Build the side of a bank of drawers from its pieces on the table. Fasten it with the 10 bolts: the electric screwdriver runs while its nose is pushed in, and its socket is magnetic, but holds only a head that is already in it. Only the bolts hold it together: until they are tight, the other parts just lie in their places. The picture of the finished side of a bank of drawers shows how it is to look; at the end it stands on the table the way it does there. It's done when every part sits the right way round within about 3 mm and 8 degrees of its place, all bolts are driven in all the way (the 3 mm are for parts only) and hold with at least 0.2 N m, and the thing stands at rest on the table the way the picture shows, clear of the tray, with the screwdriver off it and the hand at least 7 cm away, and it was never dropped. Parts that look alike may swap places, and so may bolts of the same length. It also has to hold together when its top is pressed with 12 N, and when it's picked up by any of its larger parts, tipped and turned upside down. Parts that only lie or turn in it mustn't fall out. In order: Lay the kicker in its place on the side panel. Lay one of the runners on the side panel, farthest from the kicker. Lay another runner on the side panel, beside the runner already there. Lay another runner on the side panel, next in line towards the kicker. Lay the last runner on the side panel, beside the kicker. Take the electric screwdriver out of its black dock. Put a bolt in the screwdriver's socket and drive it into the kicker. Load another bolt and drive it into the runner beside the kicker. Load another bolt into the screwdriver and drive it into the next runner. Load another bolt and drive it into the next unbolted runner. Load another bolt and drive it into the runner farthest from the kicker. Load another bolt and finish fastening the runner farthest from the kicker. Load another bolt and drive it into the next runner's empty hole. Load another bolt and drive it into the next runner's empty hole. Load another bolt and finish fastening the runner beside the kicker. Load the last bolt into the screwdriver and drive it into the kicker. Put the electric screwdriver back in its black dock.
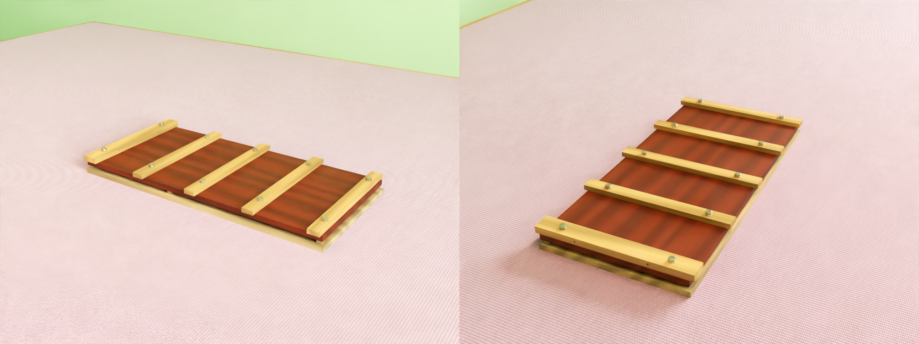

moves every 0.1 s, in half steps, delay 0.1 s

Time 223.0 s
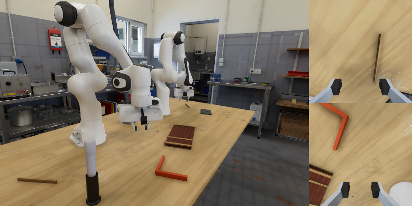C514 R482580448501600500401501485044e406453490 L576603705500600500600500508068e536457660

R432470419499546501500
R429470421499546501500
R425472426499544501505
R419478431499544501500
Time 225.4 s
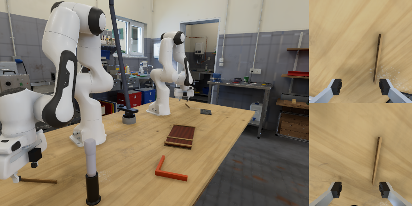C514 R388602393500600500507500600068e418462458 L576603705500600500600500508068e536457660

hold
hold
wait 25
L500500500500500500493
L504504501
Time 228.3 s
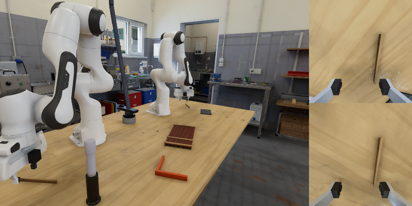C514 R388602393500600500507500600068e419462457 L576603705500600500600500508068e536457660

L513508502500500500475
L523518503
L532528505500500500484
L535536505
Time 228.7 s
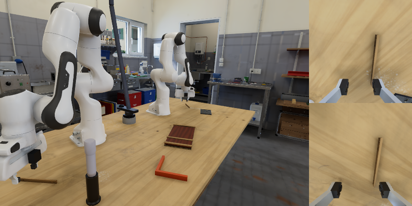C514 R387602393500600500508500600068e419462457 L580605705500600500600500508036e539458662

L531538503
L520536503
L510532502
L503524500
